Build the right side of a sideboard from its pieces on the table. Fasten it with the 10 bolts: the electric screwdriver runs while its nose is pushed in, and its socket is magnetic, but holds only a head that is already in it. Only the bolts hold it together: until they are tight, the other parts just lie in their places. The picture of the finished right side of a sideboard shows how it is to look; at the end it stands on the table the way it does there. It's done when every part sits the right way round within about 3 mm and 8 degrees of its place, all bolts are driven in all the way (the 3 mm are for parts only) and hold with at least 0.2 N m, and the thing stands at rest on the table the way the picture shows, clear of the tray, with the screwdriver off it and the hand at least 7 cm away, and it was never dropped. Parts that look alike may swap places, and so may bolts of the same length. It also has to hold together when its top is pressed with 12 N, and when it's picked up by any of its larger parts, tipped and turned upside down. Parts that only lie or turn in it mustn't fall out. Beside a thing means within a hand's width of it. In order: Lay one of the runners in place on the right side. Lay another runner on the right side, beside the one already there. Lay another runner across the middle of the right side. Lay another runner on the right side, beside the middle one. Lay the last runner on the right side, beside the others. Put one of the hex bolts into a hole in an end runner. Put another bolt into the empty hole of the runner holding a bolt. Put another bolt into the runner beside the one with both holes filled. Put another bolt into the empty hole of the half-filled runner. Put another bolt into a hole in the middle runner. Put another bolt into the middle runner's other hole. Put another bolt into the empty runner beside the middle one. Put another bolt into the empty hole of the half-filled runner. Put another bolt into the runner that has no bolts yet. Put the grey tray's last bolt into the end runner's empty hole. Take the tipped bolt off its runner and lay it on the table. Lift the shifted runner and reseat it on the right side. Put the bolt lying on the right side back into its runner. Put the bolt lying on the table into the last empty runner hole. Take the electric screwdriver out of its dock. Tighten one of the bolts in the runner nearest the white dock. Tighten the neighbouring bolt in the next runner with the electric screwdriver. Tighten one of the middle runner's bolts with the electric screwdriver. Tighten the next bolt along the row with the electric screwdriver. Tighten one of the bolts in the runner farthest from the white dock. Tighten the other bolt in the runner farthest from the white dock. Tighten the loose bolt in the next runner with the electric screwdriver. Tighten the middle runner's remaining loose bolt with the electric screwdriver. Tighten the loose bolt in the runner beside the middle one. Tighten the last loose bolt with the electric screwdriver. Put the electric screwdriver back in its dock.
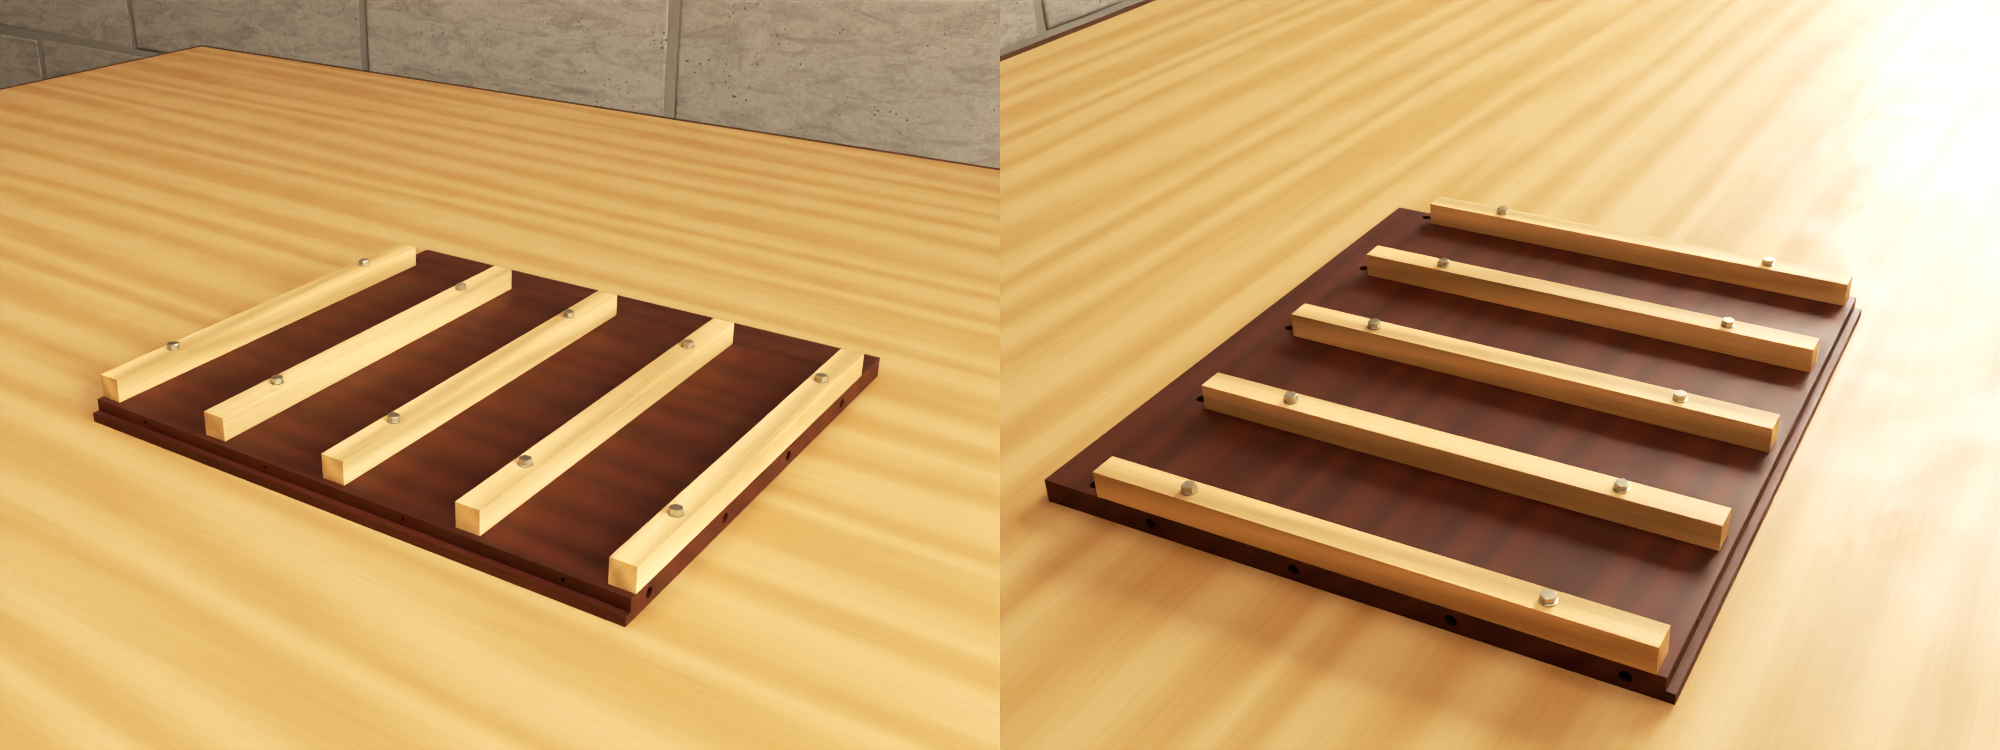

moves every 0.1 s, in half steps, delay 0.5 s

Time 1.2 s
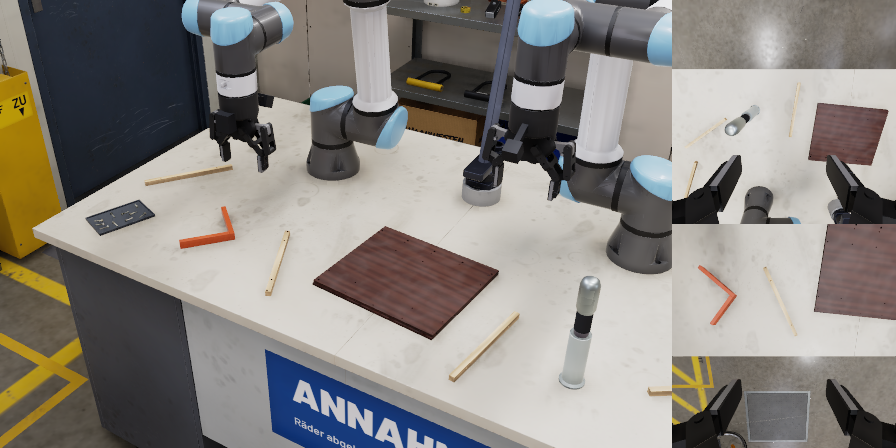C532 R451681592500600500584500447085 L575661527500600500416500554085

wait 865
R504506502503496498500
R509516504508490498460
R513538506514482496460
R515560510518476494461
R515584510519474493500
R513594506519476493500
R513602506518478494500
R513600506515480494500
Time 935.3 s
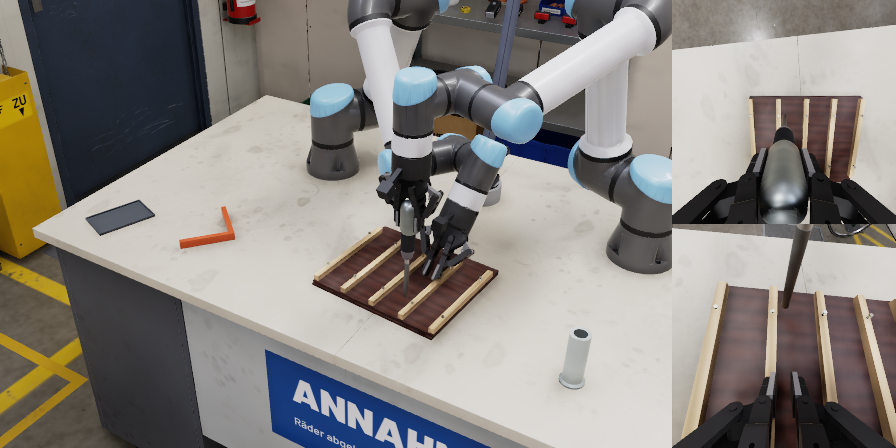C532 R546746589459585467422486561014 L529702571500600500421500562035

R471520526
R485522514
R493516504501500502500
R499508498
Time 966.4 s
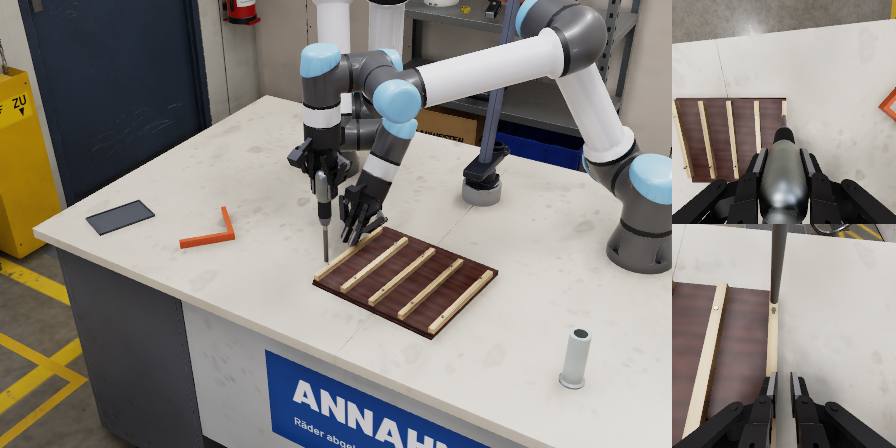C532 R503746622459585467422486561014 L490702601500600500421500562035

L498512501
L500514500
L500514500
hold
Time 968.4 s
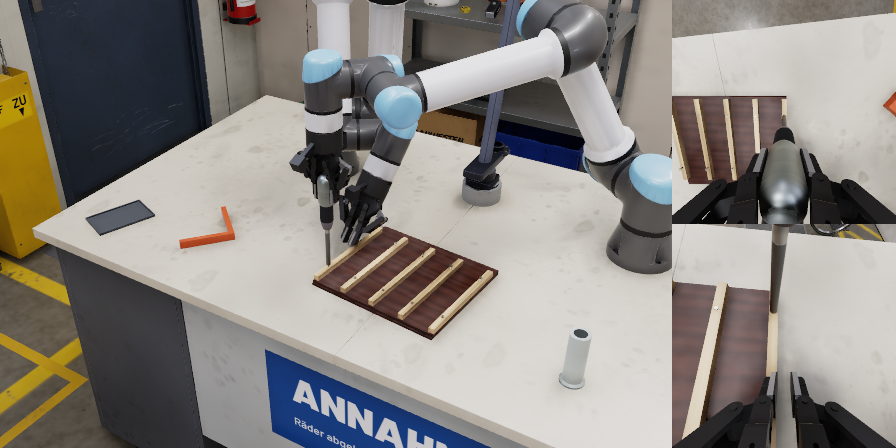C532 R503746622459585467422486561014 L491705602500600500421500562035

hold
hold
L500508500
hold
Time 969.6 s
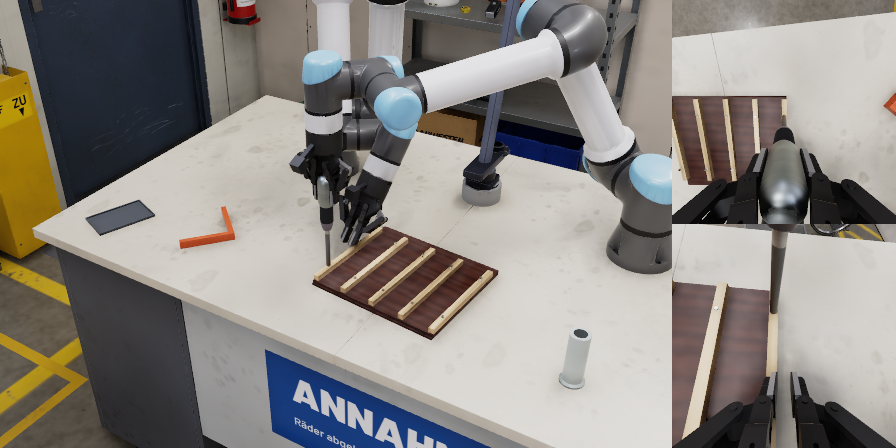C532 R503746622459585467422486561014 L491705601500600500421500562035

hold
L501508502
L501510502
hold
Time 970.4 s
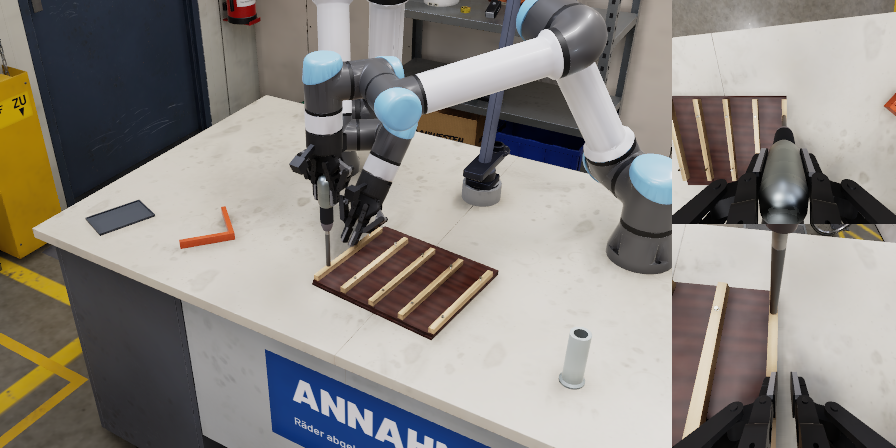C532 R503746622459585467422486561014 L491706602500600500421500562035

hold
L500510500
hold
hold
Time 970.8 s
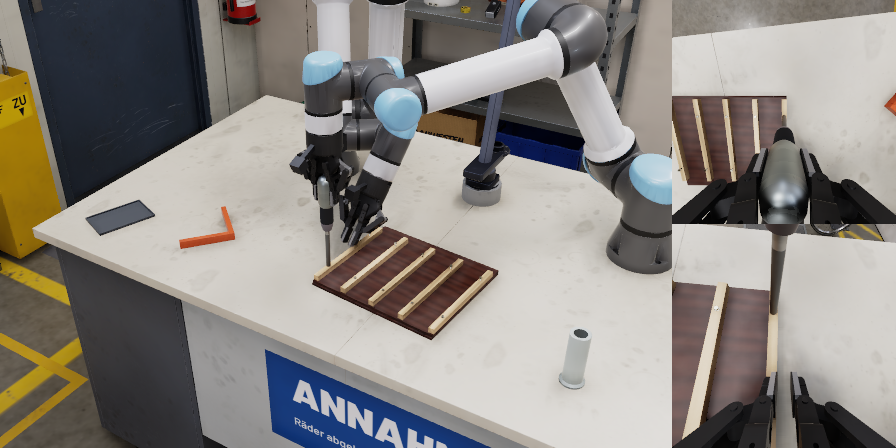C532 R503746622459585467422486561014 L491706602500600500421500562035

hold
L503508501
hold
L500508500
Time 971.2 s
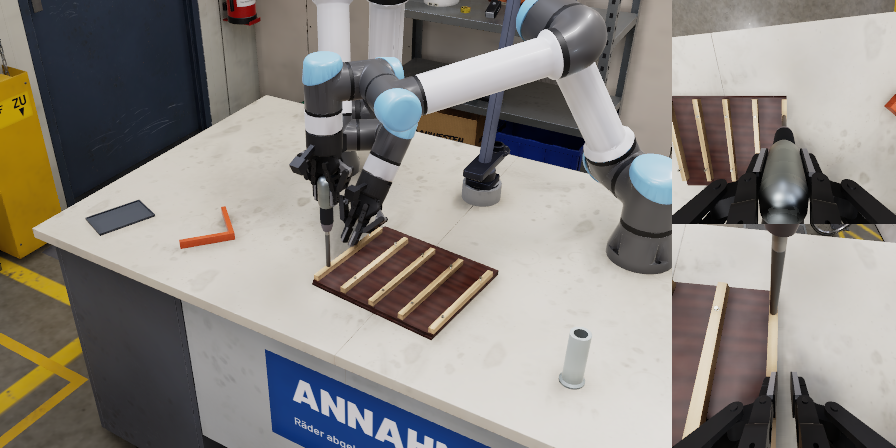C532 R503746622459585467422486561014 L491706602500600500421500562035

hold
L500510500
hold
hold
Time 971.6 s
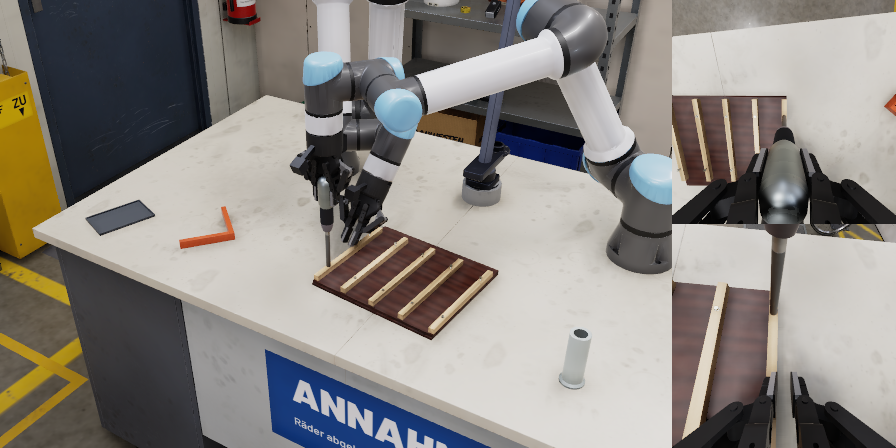C532 R503746622459585467422486561014 L491706602500600500421500561035

hold
hold
hold
hold
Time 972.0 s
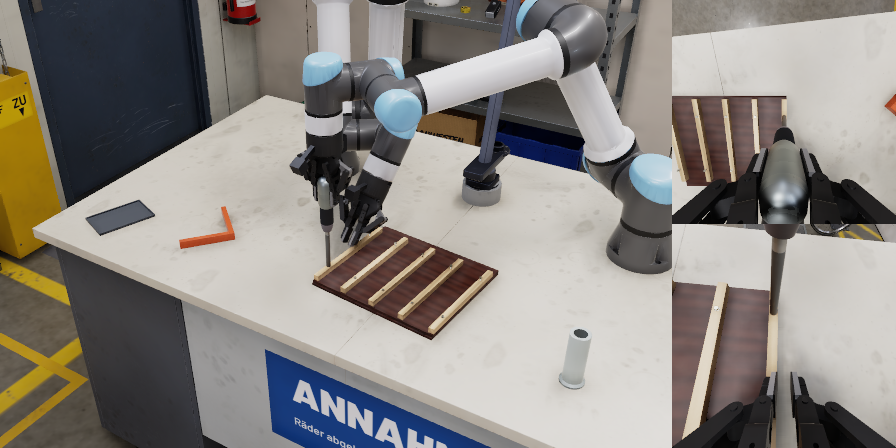C532 R503746622459585467422486561014 L491706602500600500421500562035

L500510500
hold
hold
L500510500
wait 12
L502506499
L503500501
L500490500
L500482500
R501498502 L500478500
R507490503500498500500 L498480501
R522478510495492503500 L498490501
R540470520491486505500 L502494503
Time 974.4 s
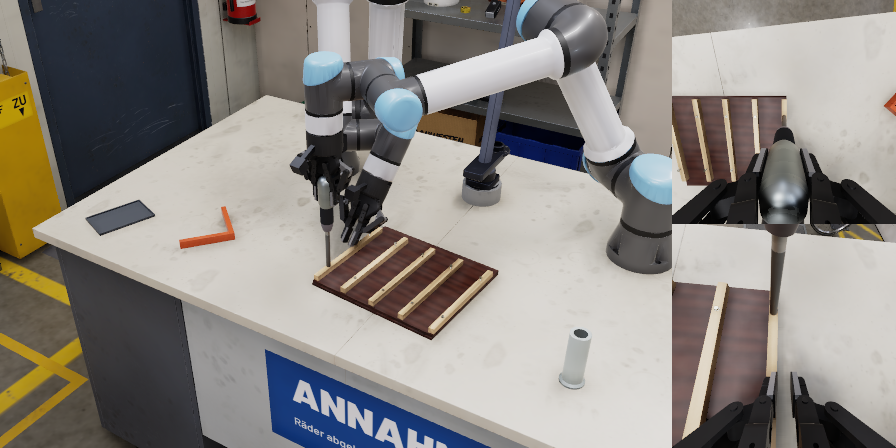C532 R503746622459585467422486561014 L491705602500600500421500562035

R559474528488480507500 L510496513
R573484533486476508500 L520494525
R580496534485476509500 L536490544
R580510534485476509500 L548490562
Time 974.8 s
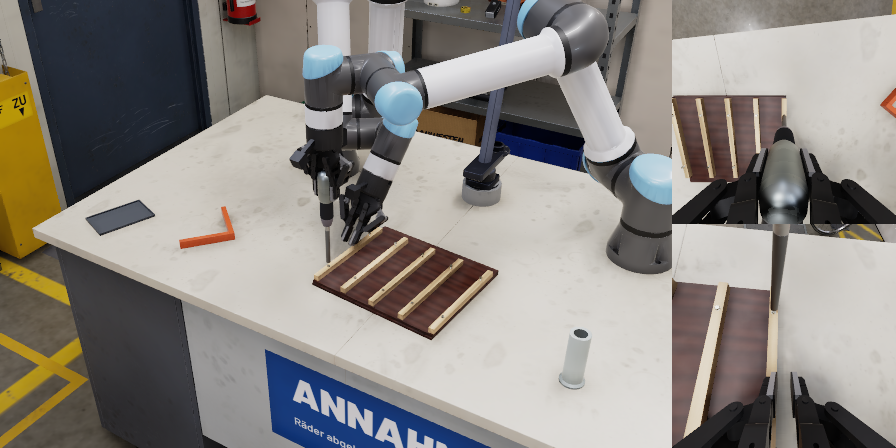C532 R504745623459585466421487560014 L490702602500600500421500562035

R560524527488482507500 L553490569
R539532519493488504500 L554496571
R518536510497494502500 L553500569
R502534503 L550504564
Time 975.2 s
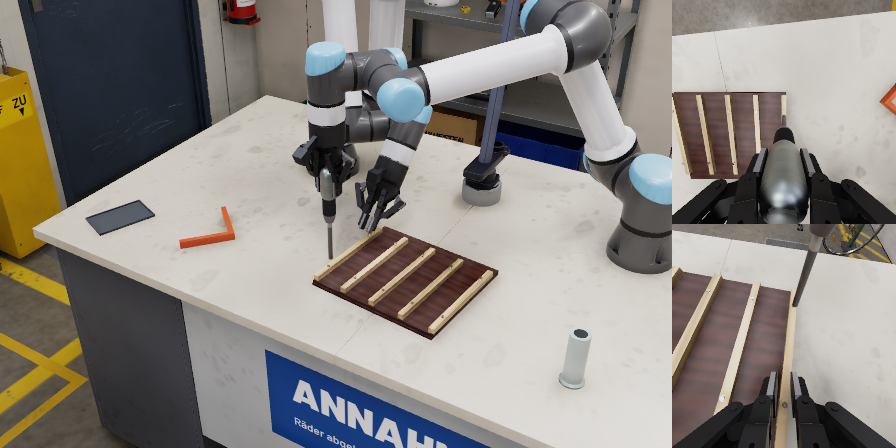C532 R518740629461578452414487549014 L494701606500600500421500562035

R497526499 L540504548
R499516498 L527502533
R499510498 L512500516
L503500505
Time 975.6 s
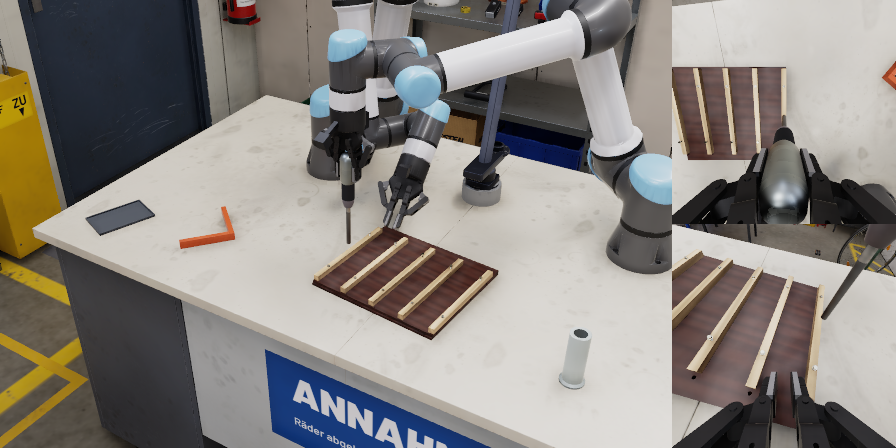C532 R529745635464573442409486539014 L505700621499600500421500562035

hold
hold
hold
hold
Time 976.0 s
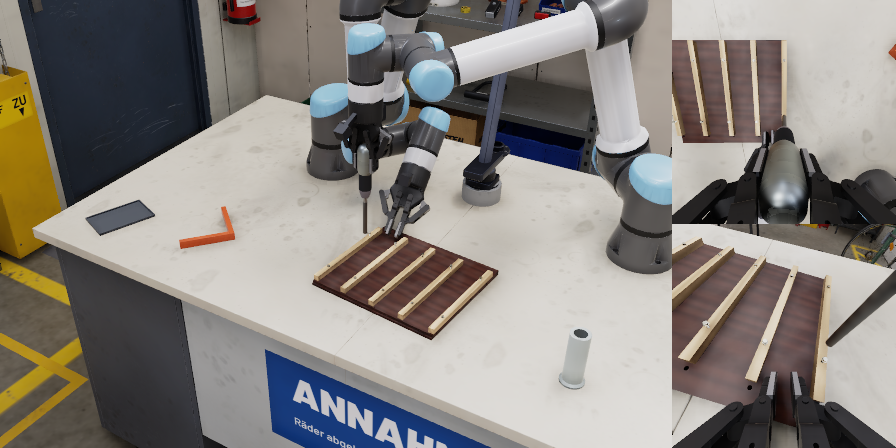C532 R529749635464572441409486539014 L513701630500600500421500562035

hold
hold
hold
hold
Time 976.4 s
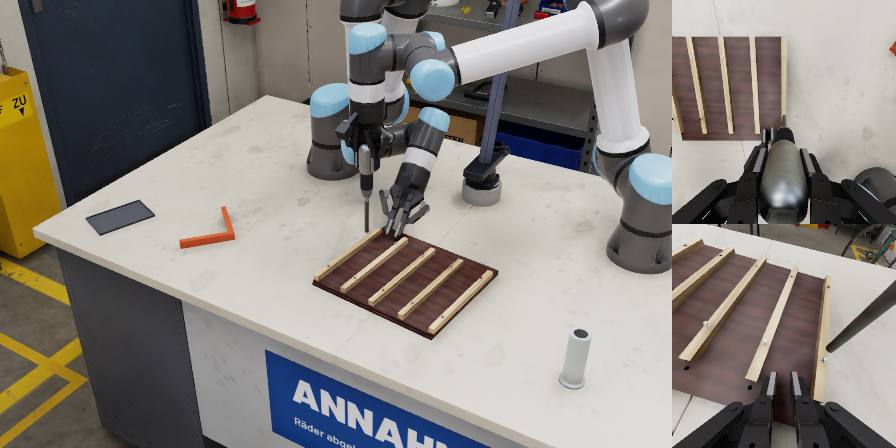C532 R529749635464572441409486539014 L513702630500600500421500562035

hold
hold
hold
hold
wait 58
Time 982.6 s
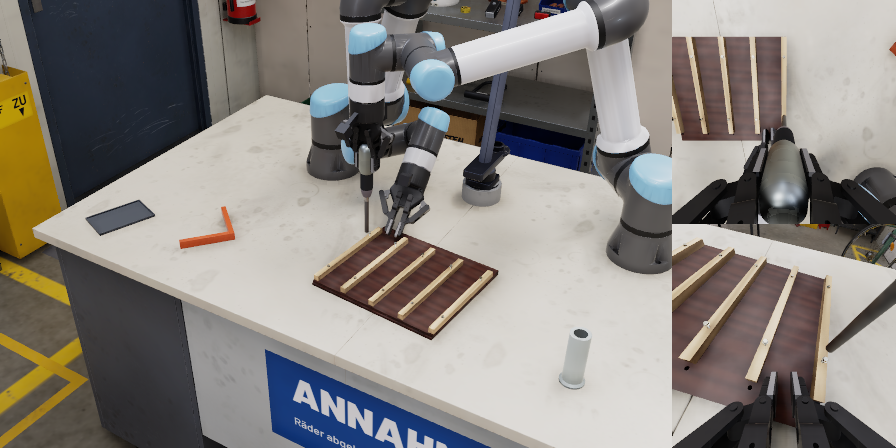C532 R529749635464572441409486539014 L513702630500600500421500562035

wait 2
L502498503
L506498506
L507500508
L507502508
L506504506
L502506503
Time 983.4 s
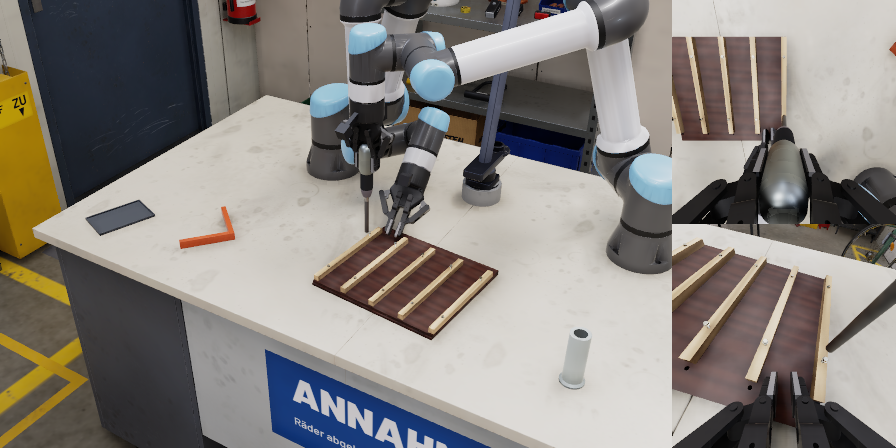C532 R529749635464572441409486539014 L513702630500600500421500562035

L501510502
L500510500
L499510498
L499514498
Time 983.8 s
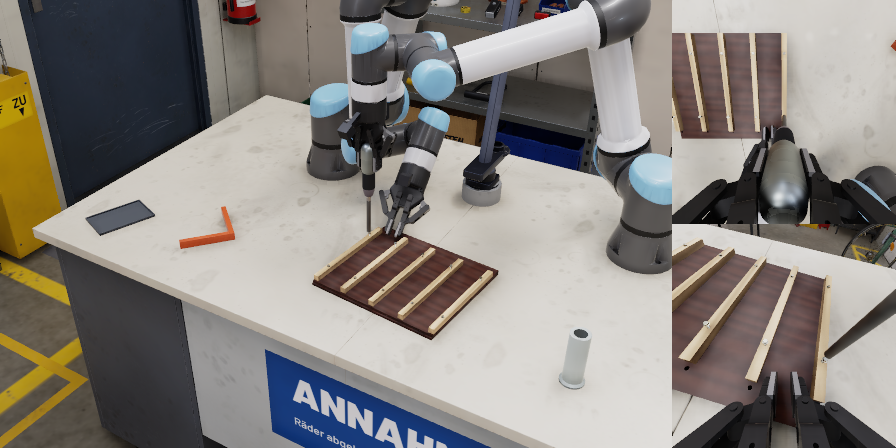C532 R529749635464572441409487539014 L514702632500600500421500562035

L500514500
hold
hold
hold
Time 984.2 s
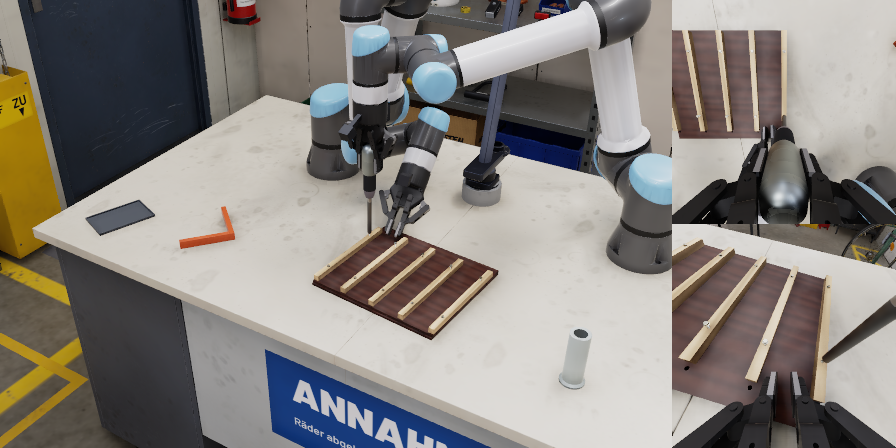C532 R529749635464572441409486539014 L515704632500600500421500562035

L500508500
hold
hold
hold
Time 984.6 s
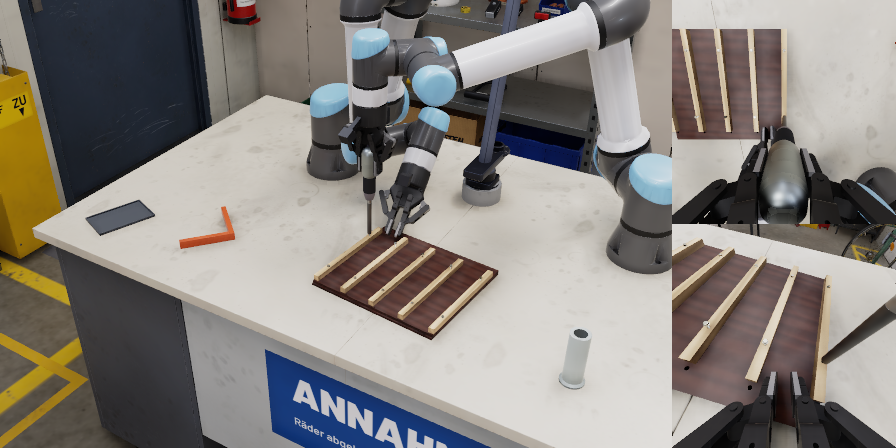C532 R529749635464572441409486539014 L515705632500600500421500562035

hold
hold
hold
hold
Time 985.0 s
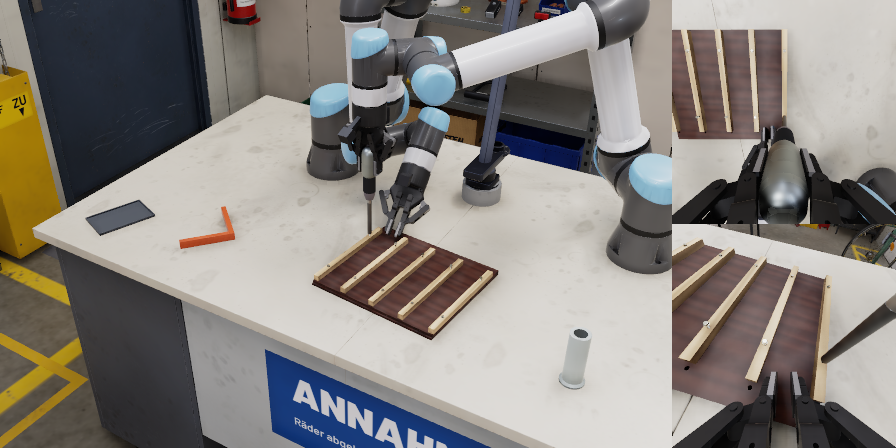C532 R529749635464572441409486539014 L514705632500600500421500562035

hold
hold
L500508500
hold
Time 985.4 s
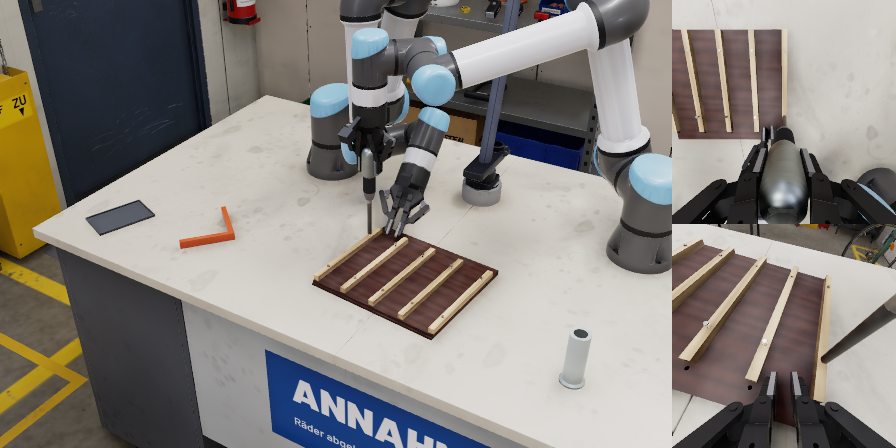C532 R529749635464572441409486539014 L514705632500600500421500562035

hold
hold
hold
hold
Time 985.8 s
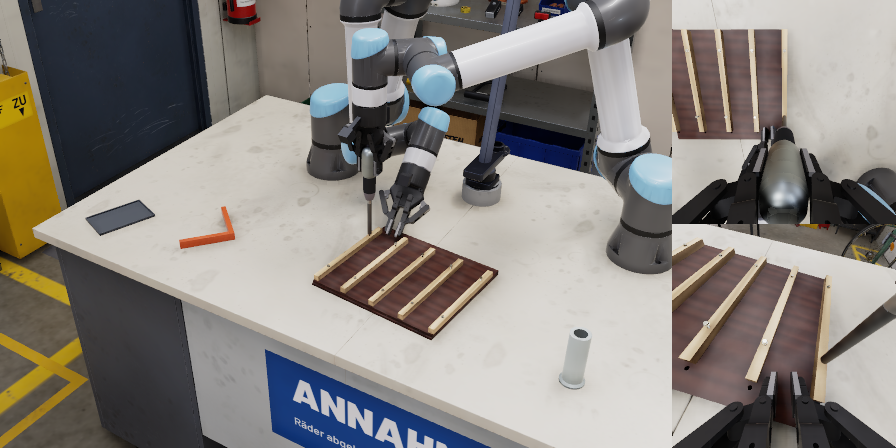C532 R529749635464572441409486539014 L515705632500600500421500562035

hold
L500508500
hold
hold
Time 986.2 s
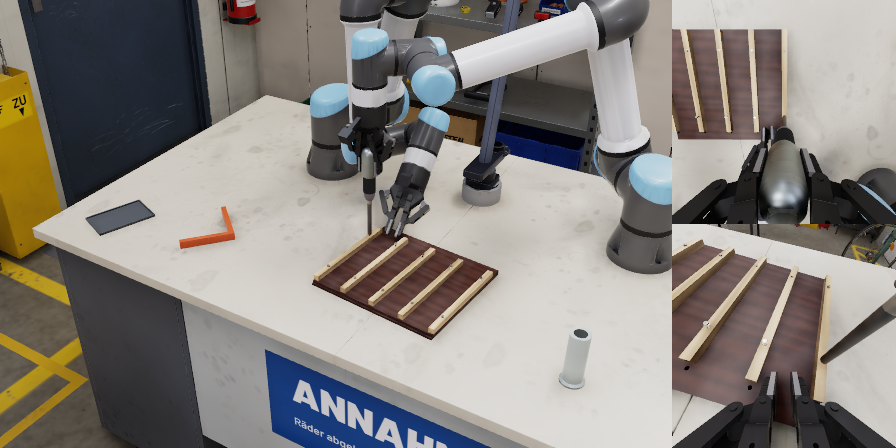C532 R529749635464572441409486539014 L514705632500600500421500562035

hold
hold
hold
L500508500
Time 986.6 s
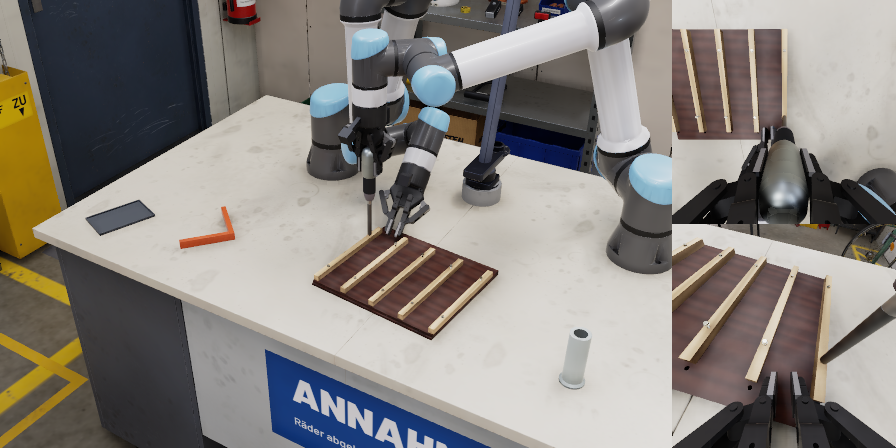C532 R529749635464572441409486539014 L515705632500600500421500562035

hold
hold
hold
hold
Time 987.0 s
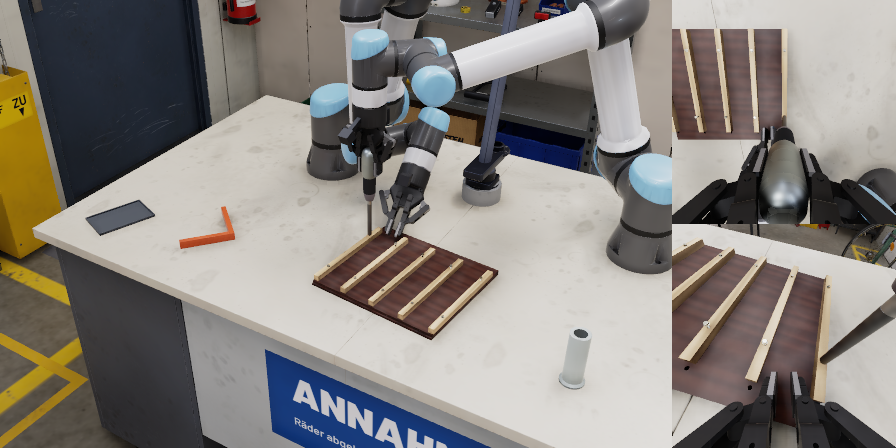C532 R529749635464572441409486539014 L515705632500600500421500562035

L500508500
hold
hold
L500508500
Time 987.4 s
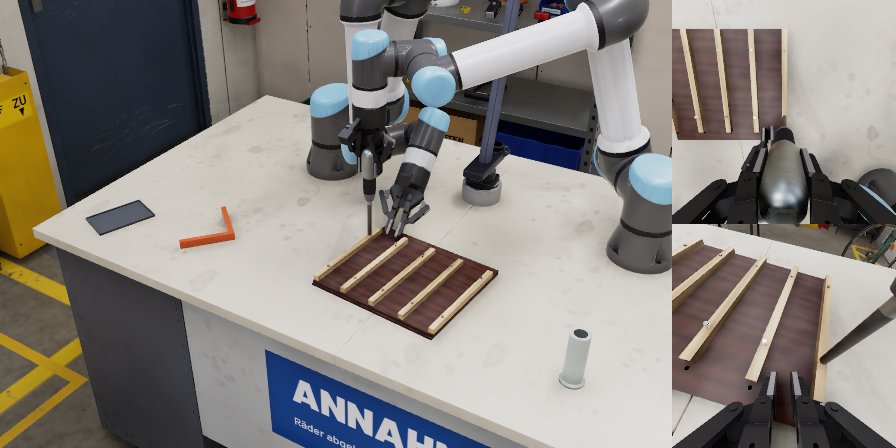C532 R529749635464572441409486539014 L515706632500600500421500562035

hold
hold
hold
hold
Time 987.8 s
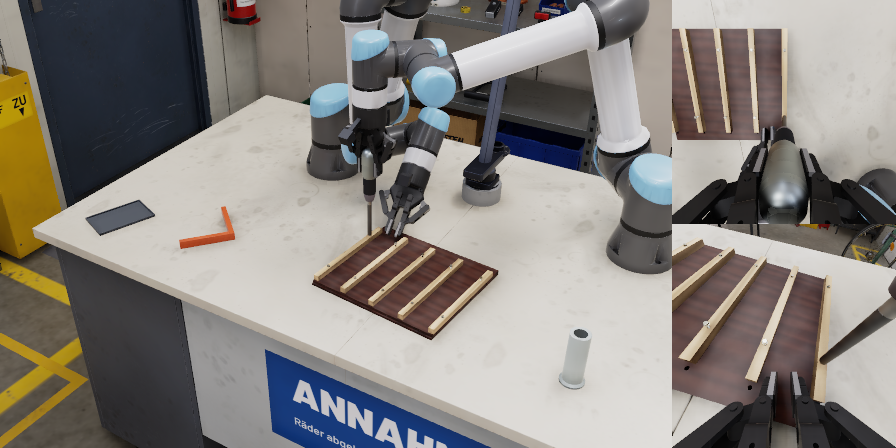C532 R529749635464572441409486539014 L515706632500600500421500562035

hold
hold
L500508500
hold
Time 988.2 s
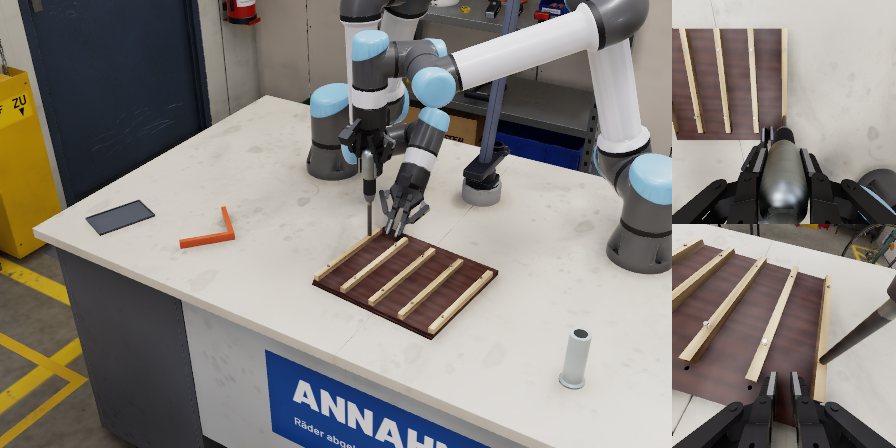C532 R529749635464572441409486539014 L515706632500600500421500562035

hold
L499508498
hold
hold
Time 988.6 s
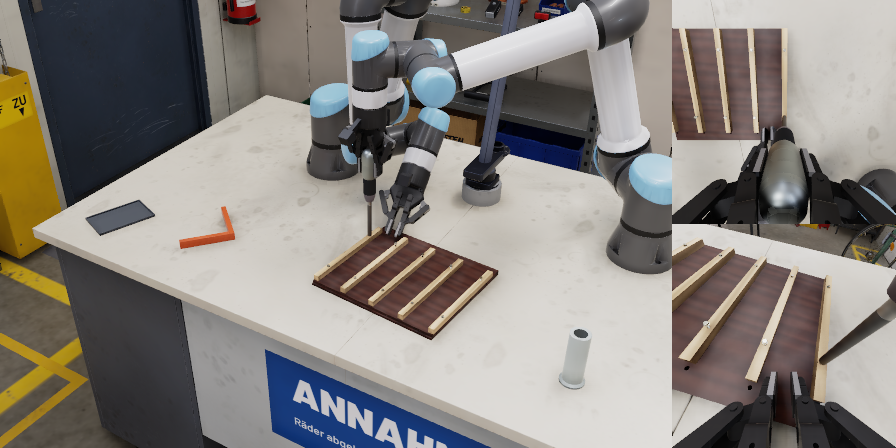C532 R529749635464572441409486539014 L515706632500600500421500562035

L500508500
hold
hold
hold
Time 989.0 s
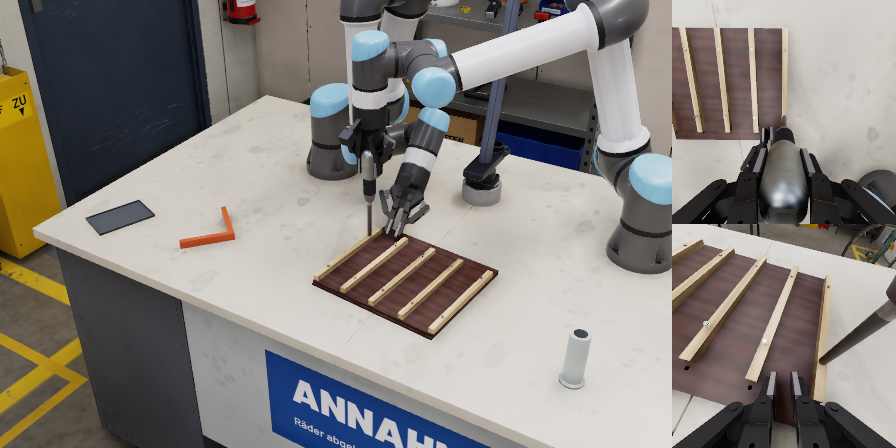C532 R529749635464572441409486539014 L514706632500600500421500561035

L500510500
hold
hold
L502508499
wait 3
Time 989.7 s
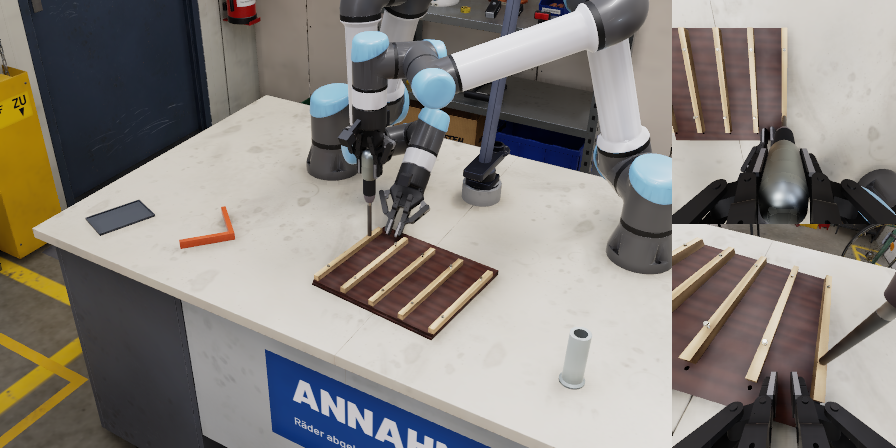C532 R529749635464572441409486539014 L514706632500600500421500562035

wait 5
L500506500
L500500500
L502492499
L506482494
L514474485
L527470468
L538480459
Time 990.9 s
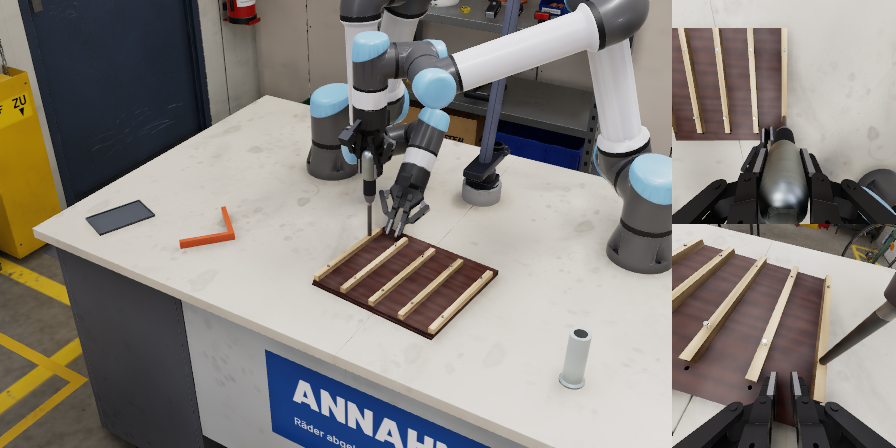C532 R529749635464572441409486539014 L515706632500600500421500562035

L544490453
L542498454
L532502467
L519502482
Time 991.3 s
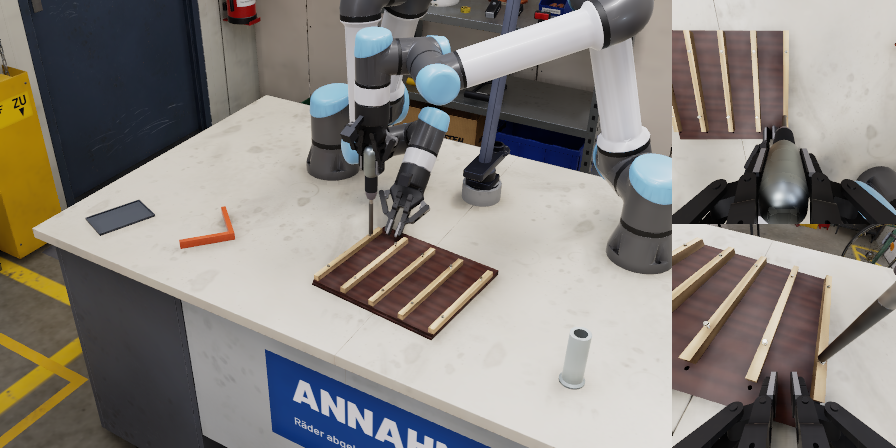C532 R529749635464572441409487539014 L517702630499600500421499562035

L509500492
hold
hold
hold
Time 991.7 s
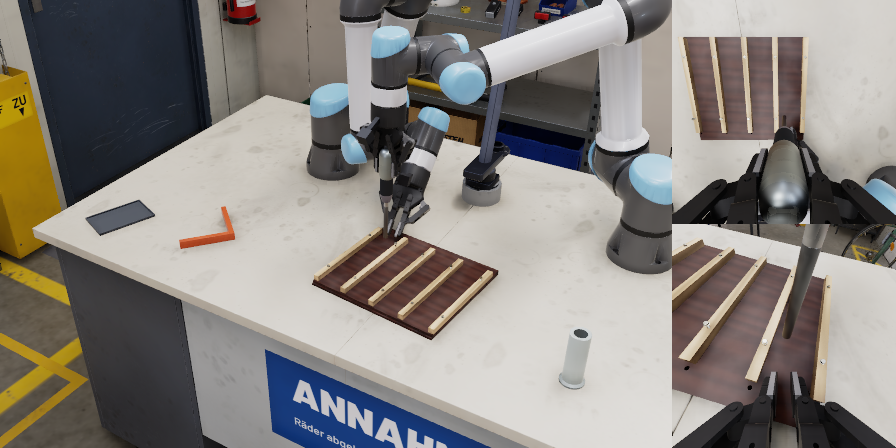C532 R529749635464572441409487539014 L526701620499600501421499562035

hold
hold
hold
hold
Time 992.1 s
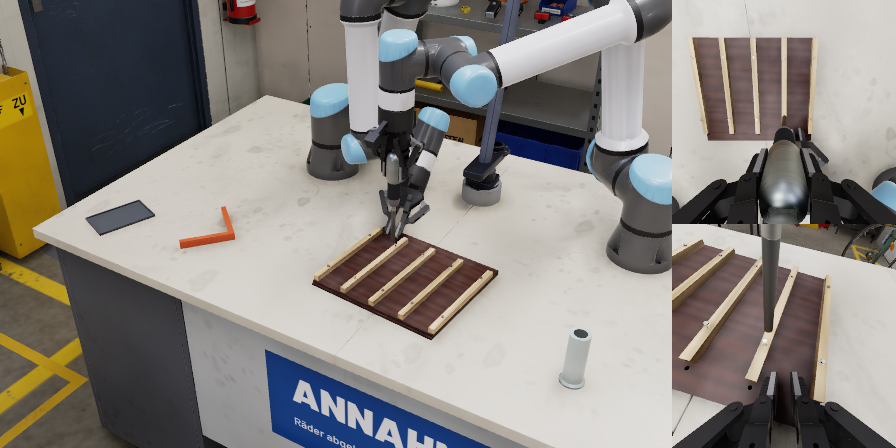C532 R529749635464572441409486539014 L528701618500600500421500562035

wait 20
L501500502
L505502504
L507504508
L508504509
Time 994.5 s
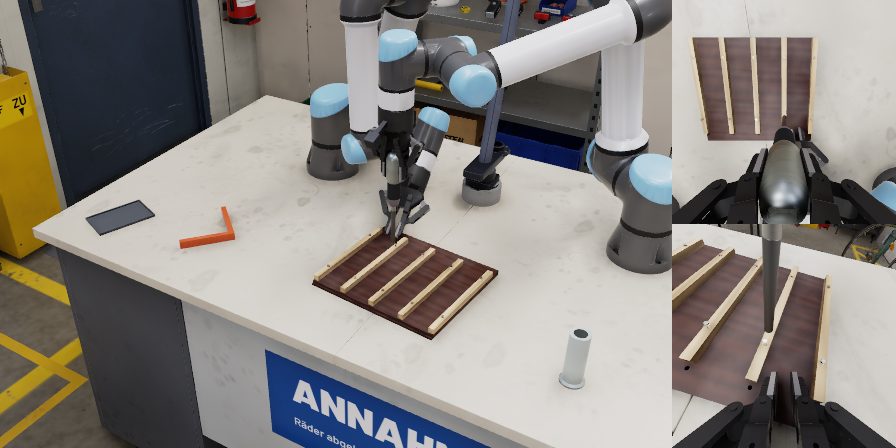C532 R529749635464572441409486539014 L527701619500600500421500562035

L506506506
L502506503
L501508502
L501508502
L500510500
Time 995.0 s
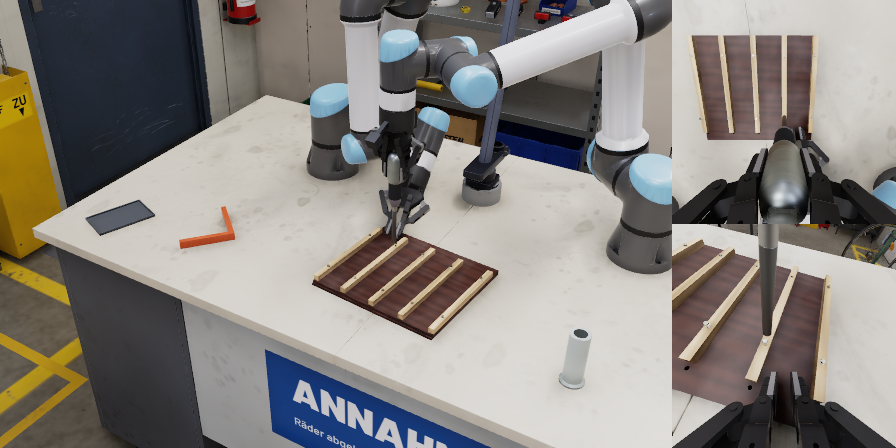C532 R529749635464572441409487539014 L529702620500600500421500562035

L500512500
L500514500
L502512499
L501512497
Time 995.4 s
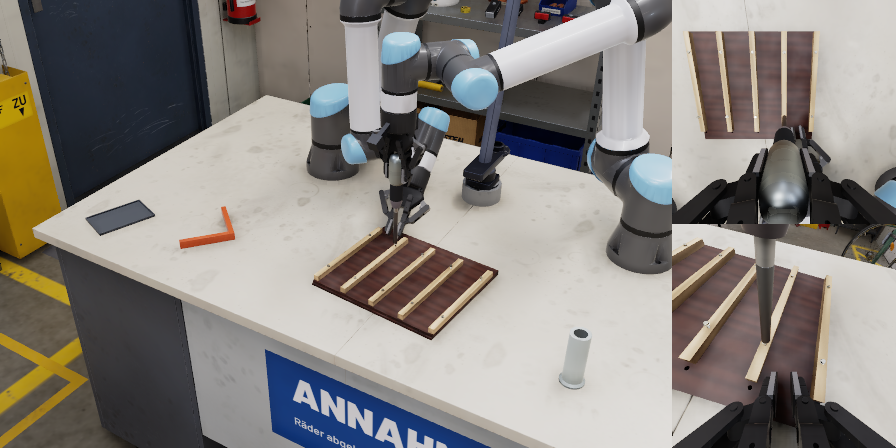C532 R529749635464572441409486539014 L529703620500600500421500562035

hold
L501510502
hold
hold
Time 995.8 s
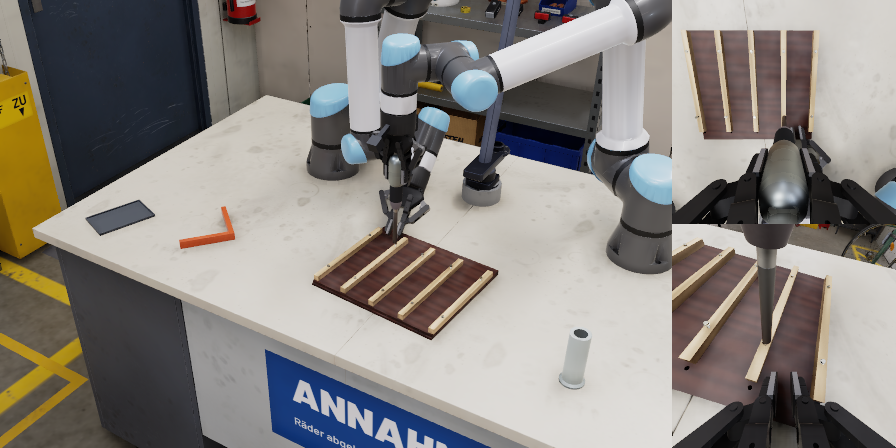C532 R529749635464572441409486539014 L529704621500600501421499562035

L503512498
L501510497
hold
hold
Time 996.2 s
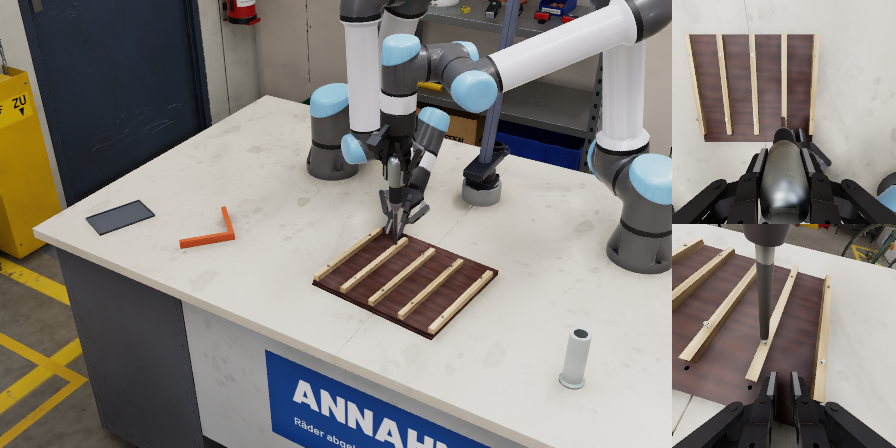C532 R529749635464572441409486539014 L529704620498600500421499562035

L504508502
L503504498
L499500498
L500498500
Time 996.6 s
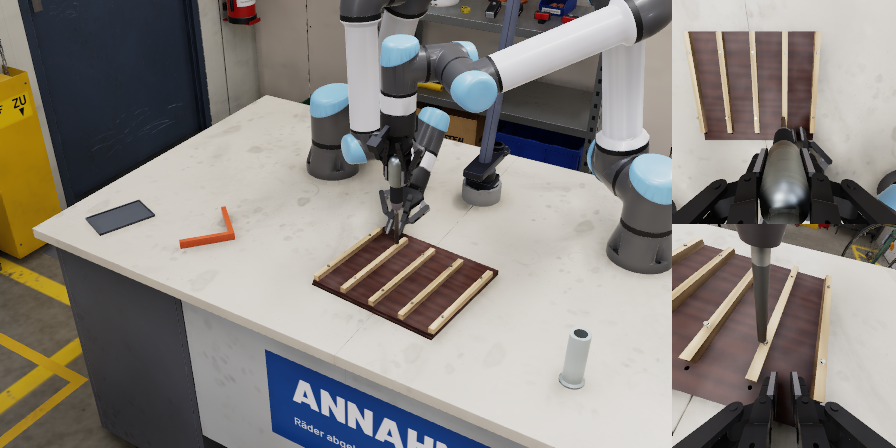C532 R529749635464572441409486539014 L529704620499600499421500562034

L501496502
L500494500
L498490501
L500492500
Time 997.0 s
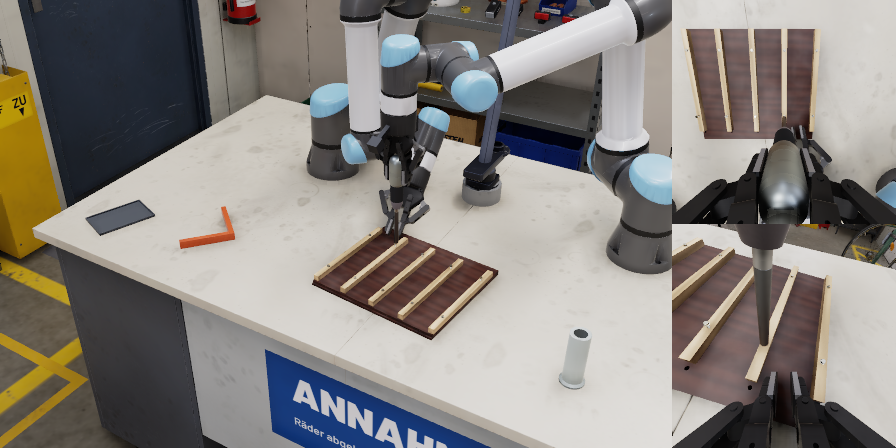C532 R529749635464572441409486539014 L529704620501600500421501562035

hold
hold
hold
hold
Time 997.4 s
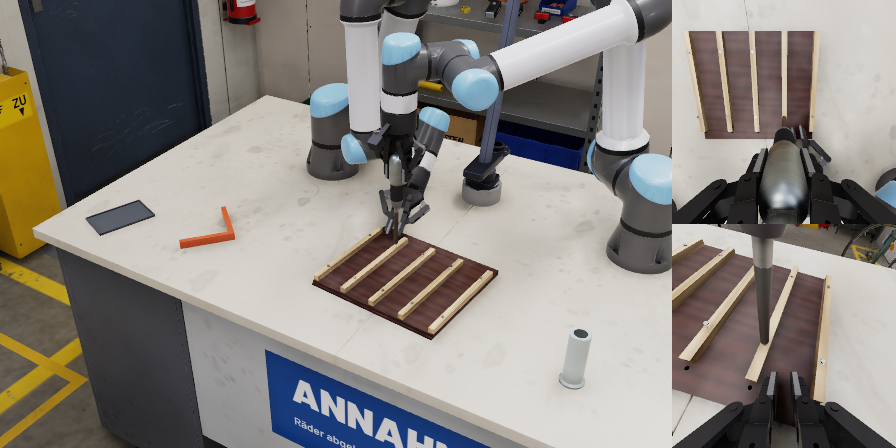C532 R529749635464572441409487539014 L529703620500600500421500562035

hold
hold
hold
hold
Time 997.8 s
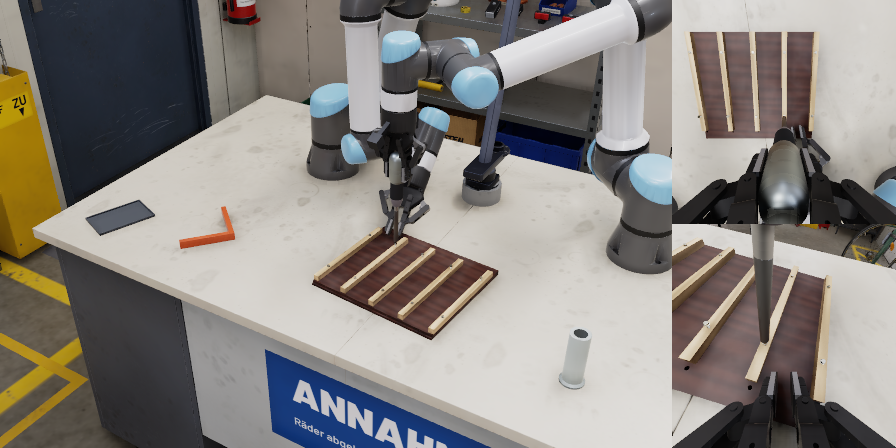C532 R529749635464572441409486539014 L529703620500600500421500562035

hold
hold
hold
hold
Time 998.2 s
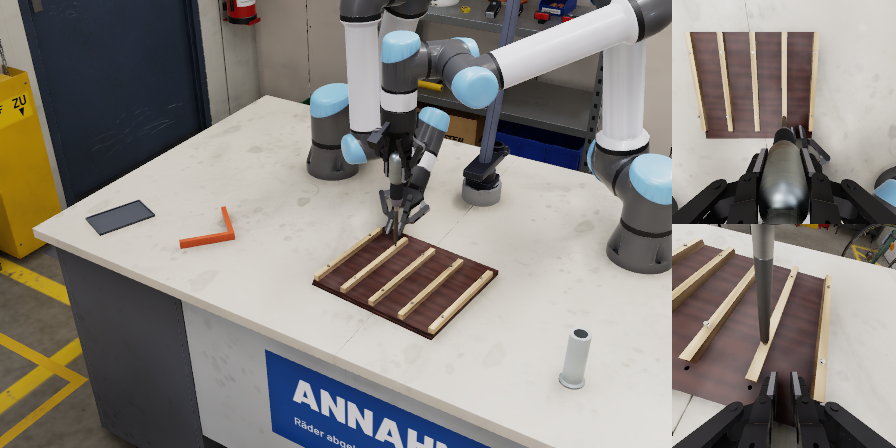C532 R529749635464572441409486539014 L529703620500600500421500562035

hold
hold
hold
hold
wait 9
